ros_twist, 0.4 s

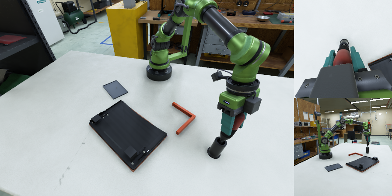R 574 -103 181, 24 0 -97, 0 -100 0, 41. Camera 678 -441 542, -65 33 -69, 47 88 -2

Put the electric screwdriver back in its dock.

twist: {linear: {x: -0.001, y: 0.000, z: -0.053}, angular: {x: 0.00, y: 0.00, z: 0.00}}
gripper: {position: 0.031}
